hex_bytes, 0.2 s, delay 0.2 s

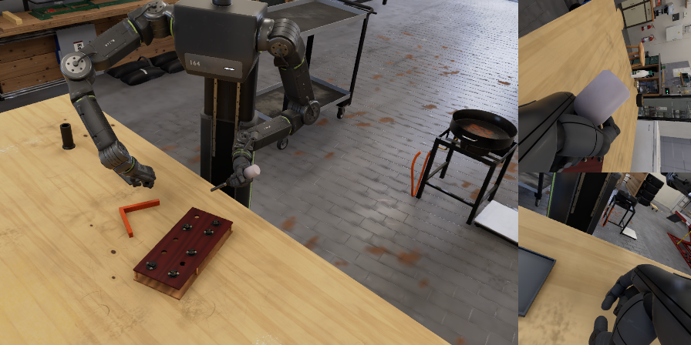R -315 984 1293, -13 98 17, 90 4 44, 3, tips 14 28 91, 16 50 92, 6 37 62, -8 33 55, -18 33 50. L -10 833 1151, -50 -25 -83, -58 -62 53, 0, tips 30 -55 86, 17 -31 58, 5 -29 59, -8 -26 55, -18 -25 53. Base. Camera 1787, 4 57 82, 100 -8 0

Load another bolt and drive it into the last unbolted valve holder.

8D07FB85F86C83866CF728008008008008008008008008008008008008008008007CE73D7188B1868728FFF8008008007F27F380C800800800800800800800800800800800800
